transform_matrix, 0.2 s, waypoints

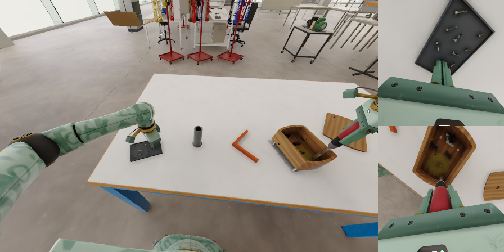R 489 -503 951, 0 0 -100, 87 -50 0, 35. L 508 214 775, 0 0 -100, 71 71 0, 2. Base. Head 6 48. Camera 175 8 1298, 67 6 -74, 10 -100 0
right matrix: 0.500 0.866 0.003 0.489 0.866 -0.500 -0.003 -0.503 -0.001 0.004 -1.000 0.951; gripper: 0.035
left matrix: -0.705 0.709 -0.001 0.508 0.709 0.705 0.000 0.214 0.001 -0.001 -1.000 0.775; gripper: 0.002
base: 0.000 0.000 0.000
head: 0.096 0.833

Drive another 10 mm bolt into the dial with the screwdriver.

right matrix: 0.500 0.866 0.000 0.489 0.866 -0.500 -0.001 -0.503 -0.001 0.001 -1.000 0.946; gripper: 0.025
left matrix: -0.706 0.709 -0.003 0.509 0.709 0.706 0.002 0.214 0.003 -0.001 -1.000 0.775; gripper: 0.005
